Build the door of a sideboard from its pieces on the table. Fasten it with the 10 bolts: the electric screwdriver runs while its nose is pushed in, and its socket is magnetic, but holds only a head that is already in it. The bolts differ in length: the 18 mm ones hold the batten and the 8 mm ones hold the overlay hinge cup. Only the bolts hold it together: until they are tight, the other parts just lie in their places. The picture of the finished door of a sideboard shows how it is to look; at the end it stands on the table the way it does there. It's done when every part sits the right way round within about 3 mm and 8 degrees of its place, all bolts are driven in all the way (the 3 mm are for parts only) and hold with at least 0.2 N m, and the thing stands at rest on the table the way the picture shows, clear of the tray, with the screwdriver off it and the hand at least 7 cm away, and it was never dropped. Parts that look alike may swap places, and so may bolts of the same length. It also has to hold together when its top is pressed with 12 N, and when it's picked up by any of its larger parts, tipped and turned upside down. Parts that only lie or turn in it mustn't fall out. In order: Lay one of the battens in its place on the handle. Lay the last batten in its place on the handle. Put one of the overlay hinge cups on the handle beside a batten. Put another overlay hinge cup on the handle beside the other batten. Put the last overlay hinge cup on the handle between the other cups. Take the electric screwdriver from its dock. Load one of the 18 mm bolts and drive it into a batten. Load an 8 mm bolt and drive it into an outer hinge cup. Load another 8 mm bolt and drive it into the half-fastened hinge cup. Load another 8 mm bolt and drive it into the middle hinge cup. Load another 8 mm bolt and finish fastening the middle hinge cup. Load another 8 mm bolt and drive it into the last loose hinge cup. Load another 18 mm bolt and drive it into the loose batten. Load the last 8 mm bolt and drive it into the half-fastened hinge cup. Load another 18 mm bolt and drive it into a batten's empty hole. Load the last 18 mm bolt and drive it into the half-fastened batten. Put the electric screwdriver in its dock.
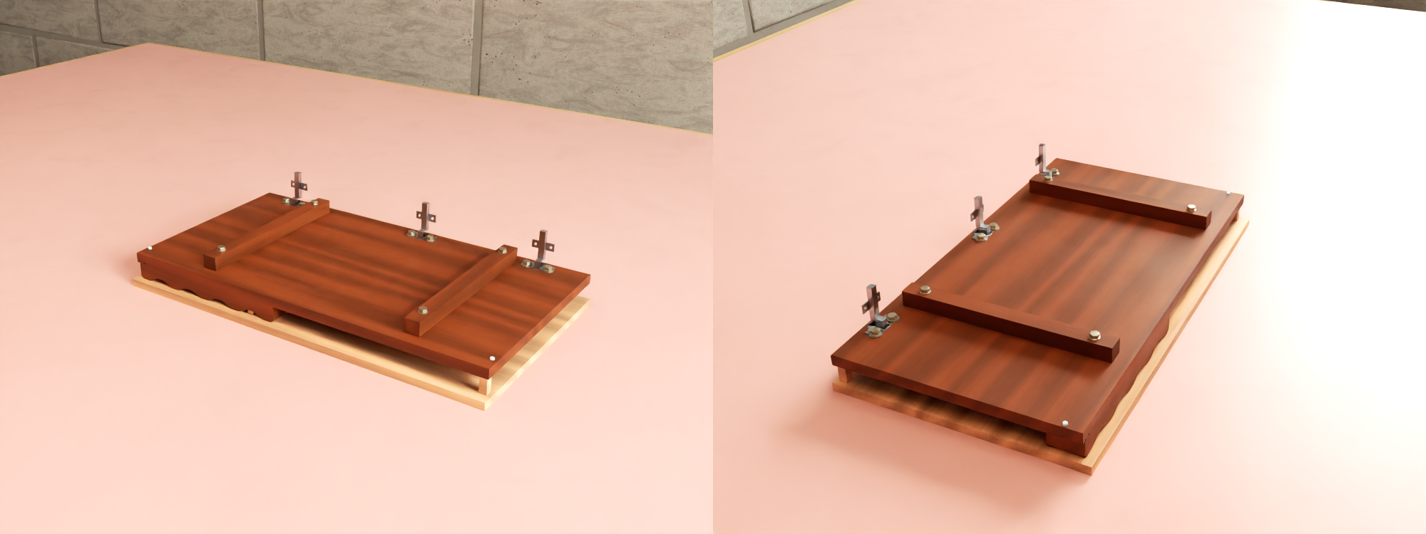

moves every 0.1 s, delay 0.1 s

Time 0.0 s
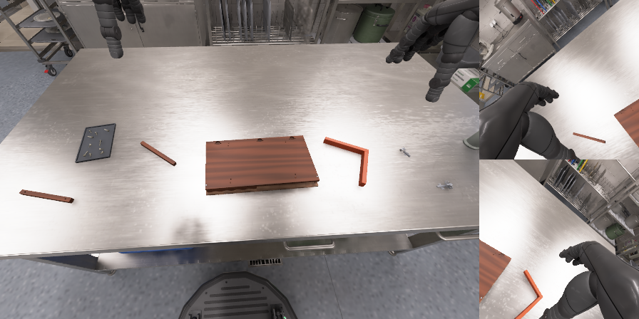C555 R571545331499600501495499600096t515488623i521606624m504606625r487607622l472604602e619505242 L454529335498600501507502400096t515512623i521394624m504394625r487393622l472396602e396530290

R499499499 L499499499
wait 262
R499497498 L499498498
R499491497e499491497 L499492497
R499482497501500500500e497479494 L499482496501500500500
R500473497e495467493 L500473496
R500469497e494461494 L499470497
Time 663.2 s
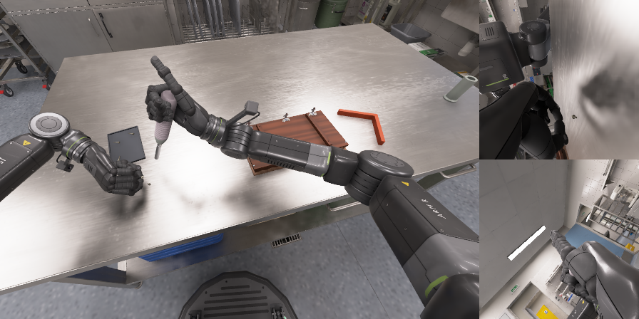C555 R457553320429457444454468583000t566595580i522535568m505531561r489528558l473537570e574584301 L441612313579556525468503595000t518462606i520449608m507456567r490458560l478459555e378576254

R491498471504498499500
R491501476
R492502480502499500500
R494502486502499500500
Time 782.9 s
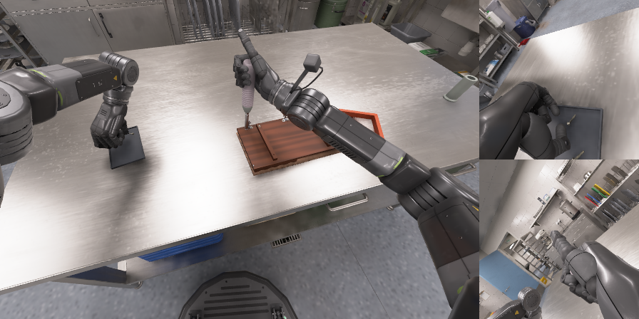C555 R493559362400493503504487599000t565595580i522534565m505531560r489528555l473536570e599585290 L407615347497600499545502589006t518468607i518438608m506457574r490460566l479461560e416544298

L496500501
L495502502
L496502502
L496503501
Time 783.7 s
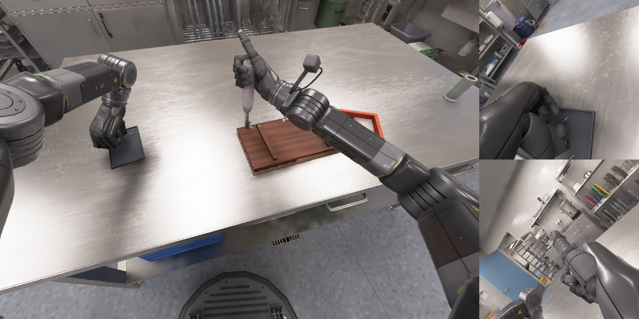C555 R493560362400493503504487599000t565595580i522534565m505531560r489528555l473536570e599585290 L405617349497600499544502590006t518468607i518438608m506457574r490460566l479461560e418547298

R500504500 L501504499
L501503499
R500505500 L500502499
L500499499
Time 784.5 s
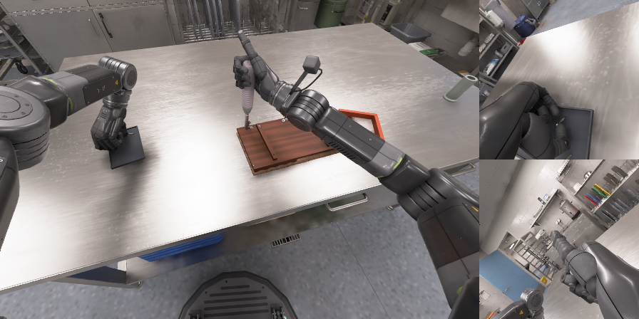C555 R493560362400493503504487599000t565595580i522534565m505531560r489528555l473536570e599585290 L405619349497600499544502590006t518468607i518438608m506457574r490460566l479461560e419549299

Lt500497500i500503500
Lt500495500i501505500
hold
R501505500 Li501505500
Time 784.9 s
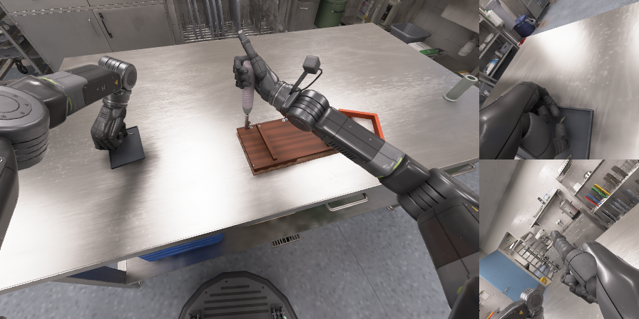C555 R493560362400493503504487599000t565595580i522534565m505531560r489528555l473536570e599585290 L405619349497600499544502590002t518466607i518440608m506457574r490460566l479461560e418549299

Li500505500
Lt500499500i500505500
Lt500498500i501505500
R500505500r500503495 Lt500497500
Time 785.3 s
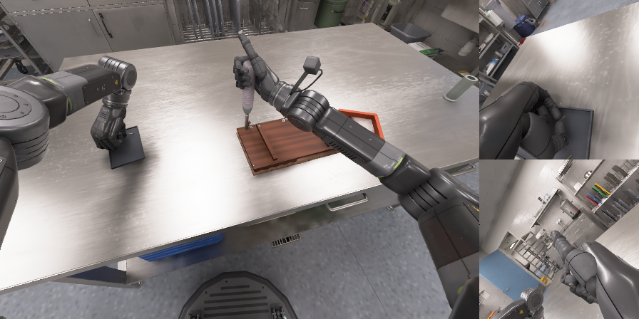C555 R493560362400493502503487599000t565595580i522534565m505531559r489528555l473536570e599585290 L405619349497600499544502590000t518463607i519446608m506457574r490460566l479461560e418549299

Lt500496500i500502500
Lt500500499
L500500499t500500499i500502499m500500499r500500499l500500499
Lm500500498r500500498l500499498
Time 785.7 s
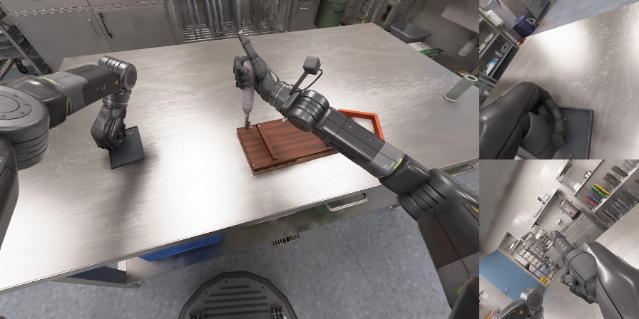C555 R493560362400493503504487599000t566595580i522534565m505531559r489528555l473536570e599585290 L405618349497600499544502590000t518461607i519448609m506457574r490460566l479461560e418549299

L500500499t500499499i501503498
Li500502499m500500498r500499498
Ll500500499
hold
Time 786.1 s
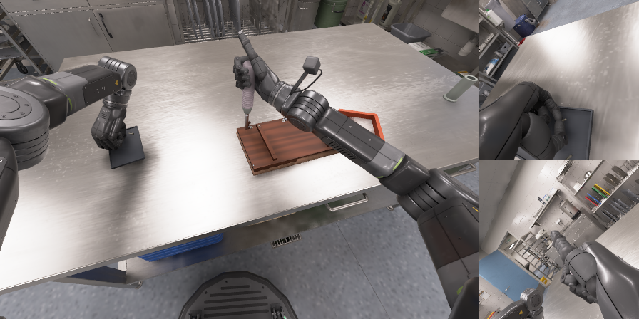C555 R493560362400493503504487599000t566595580i522534565m505531559r489528555l473536570e599585290 L405619349497600499544502590000t518462606i519449608m506457572r490460564l479460558e418549299

hold
hold
hold
hold
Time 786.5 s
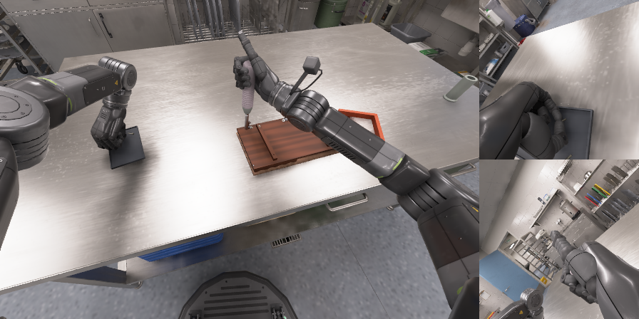C555 R493560362400493503504487599000t566595580i522534565m505531559r489528555l473536570e599585290 L405619349497600499544502590000t518462606i519449608m506457571r490459563l479460557e418549299

L500498499
L500496499
L500493499
L501492499
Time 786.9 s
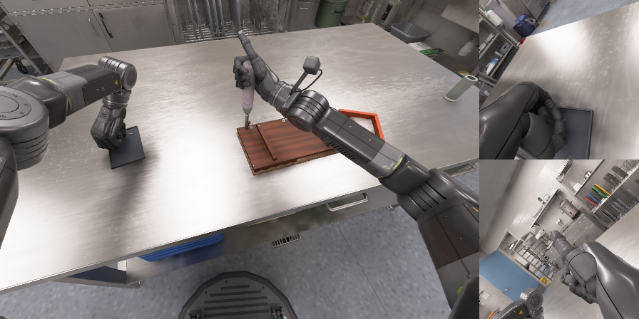C555 R493560362400493503504487599000t566595580i522534565m505531559r489528555l473536570e599585290 L405618349498600499544502590000t518462606i519449608m506457571r490459563l479460557e418548299

L501493499
hold
hold
hold
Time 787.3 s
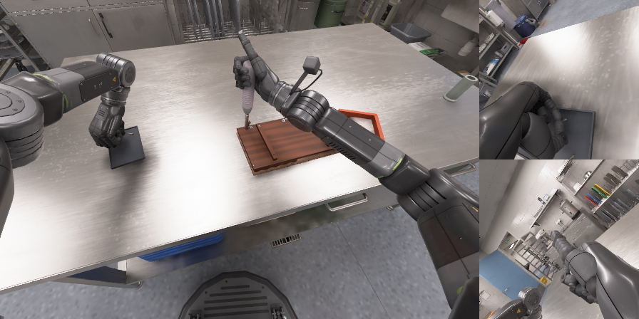C555 R493560362400493503504487599000t566595580i522534565m505531559r489528555l473536570e599585290 L405616349497600499544502590000t518462606i519449608m506457571r490459563l479460557e418547298

hold
hold
hold
hold
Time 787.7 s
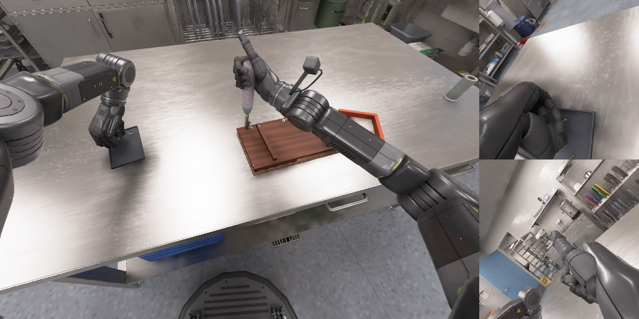C555 R493560362400493503504487599000t566595580i522534565m505531559r489528555l473536570e599585290 L405616349498600499544502590000t518462606i519449608m506457571r490459563l479460557e418547298

hold
hold
hold
hold
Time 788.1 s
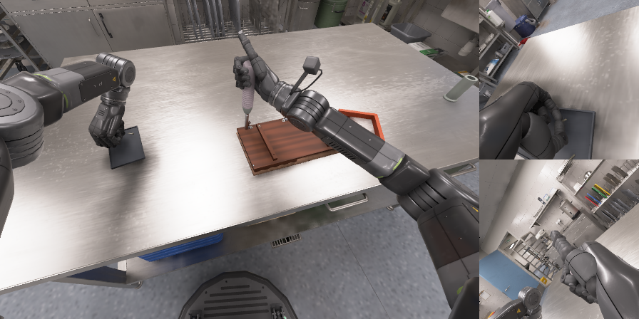C555 R493560362400493503504487599000t566595580i522534565m505531559r489528555l473536570e599585290 L405616349498600499544502590000t518462606i519449608m506457571r490459563l479460557e418547298

hold
R501503500 L501497498
R502498501 L502493497500499499500
R505496495502500503500 L504491495501497496500
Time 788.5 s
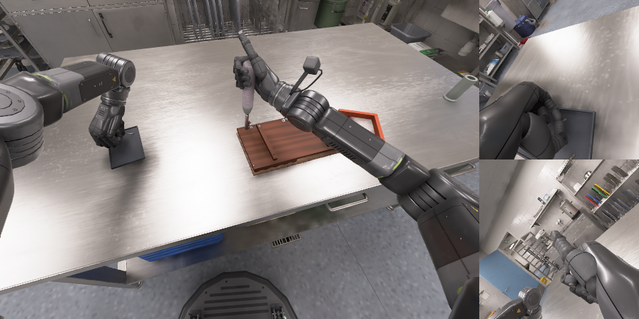C555 R493560362400493503504487599000t566595580i522534565m505531559r489528555l473536570e599585290 L405616349497600499544502590000t518462606i519449608m506457571r490459563l479460557e418547298

R510497483509500505500 L507494491502495493500
R513500472515500507500 L510497486503492491500
R515502468517500508500 L513497483503490489500
R515504468518500508500 L515497481503489486500
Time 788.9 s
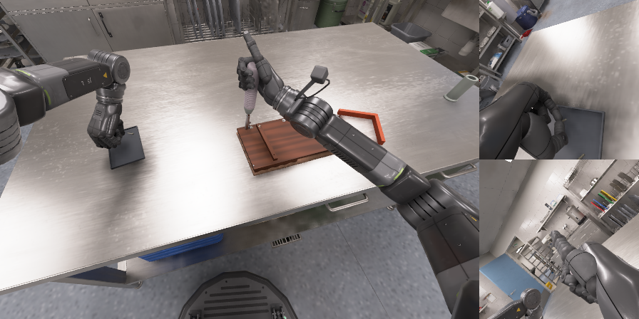C555 R496559357401488502504478597000t566595580i522534565m505531559r489528555l473536570e600591285 L408614345505600501538497592000t518462606i519449608m506457571r490459563l479460557e411543295

R515506468518500508500 L515498480502488484500
R512506473515500506500 L515498479502488484500
R507502484 L516498479501488484500
R502496494503500501500 L518498479501488483500
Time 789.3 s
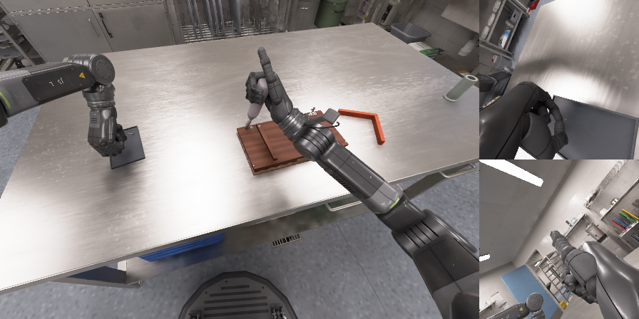C555 R502560345403478498508457590000t566595580i522534565m505531559r489528555l473536570e601602274 L414614339523597507522487597000t518462606i519449608m506457571r490459563l479460557e400542288

R501489498 L518499478500488483500
R499482500499500499500 L517498478500489483500
R497475505496500497500 L517498479499489483500
R490470509494498497500 L518498479498489482500
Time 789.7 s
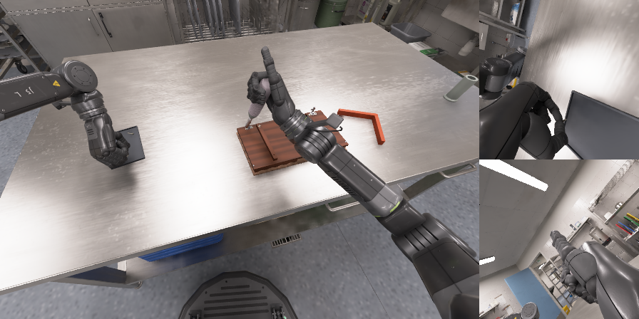C555 R502556344403477498508456590000t566595580i522534565m505531559r489528555l473536570e601601275 L423613330545588515501483599000t518462606i519449608m506457571r490459563l479460557e387544277

R482468508493495498500 L517499480498490482500
R473472500494491500500 L517498481498491482500
R466481489496486503500 L516498480497491483500
R462490480498483505500 L516498481497492484500e488508483
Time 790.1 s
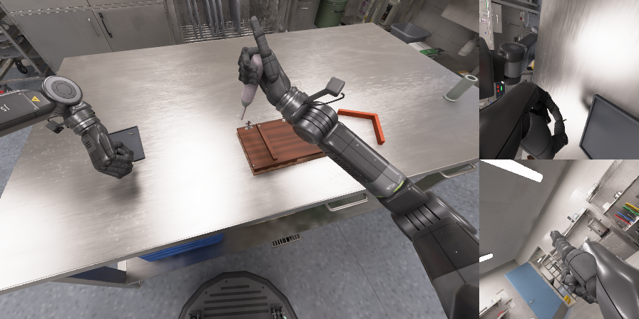C555 R495546347403478493502464593000t566595580i522534565m505531559r489528555l473536570e599594284 L430613323560578519485487598000t518462606i519449608m506457571r490459563l479460557e381547270

R460494476498482506500 L515499483497493485500
R461495475498482506500 L513500485497494487500
R461495475498482506500 L511500487497495489500
R462496475498482506500 L509499489497496490500
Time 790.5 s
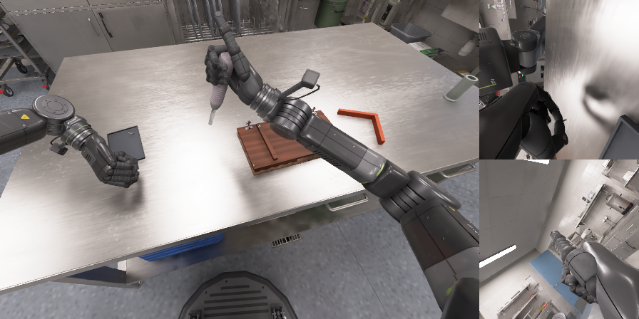C555 R480543338409470472482467593000t566595580i522534565m505531559r489528555l473536570e592589292 L437612317572566523474495596000t518462606i519449608m506457571r490459563l479460557e377550264

R464497475498483505500 L508499491498497492500
R467501478497485505500e471497512 L506500493499498494500
R469504482497486504500 L505499495499498496500
R475510488498489503500
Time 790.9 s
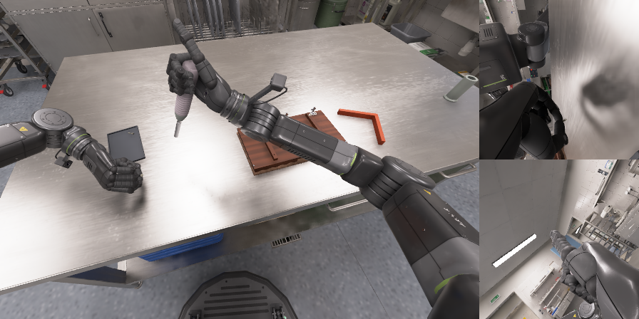C555 R466543328421461453464468588000t565595580i522534565m505531559r489528555l473536570e581586298 L440612314578558525469501595000t518462606i519449608m506457571r490459563l479460557e376553261

R485516494499493502500
R494521498
R499520498 L502499499
R500515498
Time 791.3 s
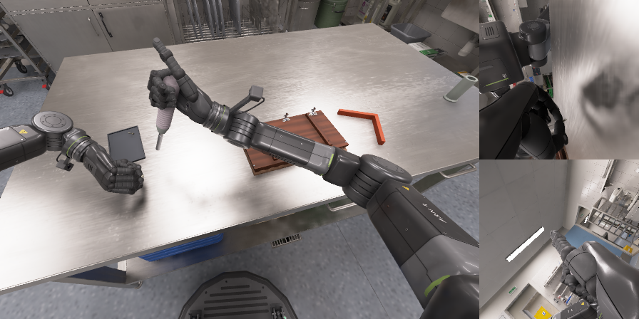C555 R459549325428457446456469584000t565595580i522534565m505531559r489528555l473536570e574587300 L441612313579556525468502595000t518462606i519449608m506457571r490459563l479460557e376553260

R500511498
R500506499
hold
hold
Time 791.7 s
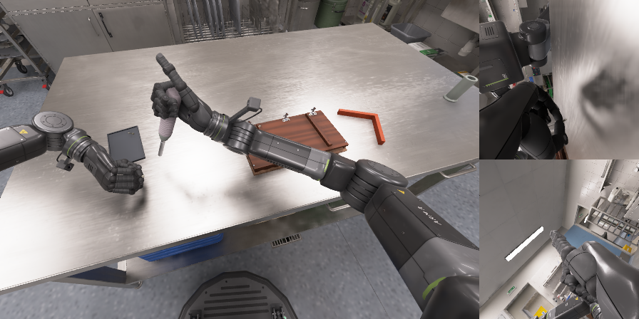C555 R459554325427457446456469584000t565595580i522534565m505531559r489528555l473536570e573589299 L441612313579557525468502595000t518462606i519449608m506457571r490459563l479460557e376553260

hold
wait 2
Lt500497500i501503498m500499499r500500499l500500499
Lt500497499m500499498r500500498l500500498
Lm500500497r500500497l500499498
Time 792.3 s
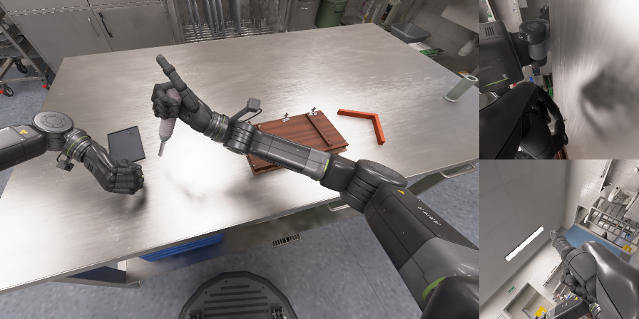C555 R459554325427457446456469584000t565595580i522534565m505531559r489528555l473536570e573589299 L441612313579557525468502595000t518462607i519449608m506456571r490459563l478460557e376553260

hold
Lm500500498
Ll501500499
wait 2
Lr500499499
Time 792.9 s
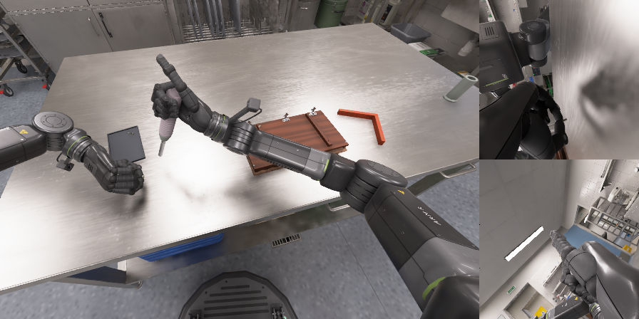C555 R459554325427457446456469584000t565595580i522534565m505531559r489528555l473536570e573589299 L441612313579557525468502595000t518461607i520449608m506456568r490458560l479460554e376553260

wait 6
Li500504497
hold
hold
hold
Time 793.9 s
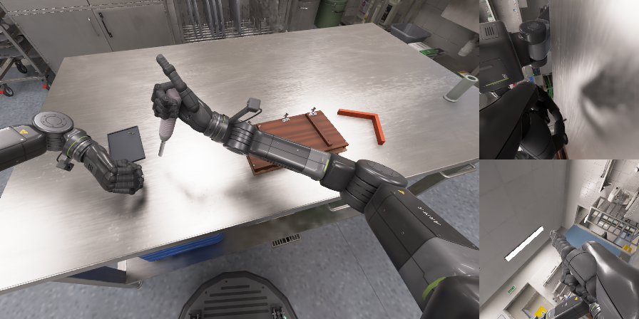C555 R459554325427457446456469584000t565595580i522534565m505531559r489528555l473536570e573589299 L441612313579557525468502595000t517462607i519449608m506456567r490458560l479460554e376553260

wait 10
R501498497501499500500
R501498495502497500500
R501497491504495500500
R501497487505492500500
R501497483507490500500
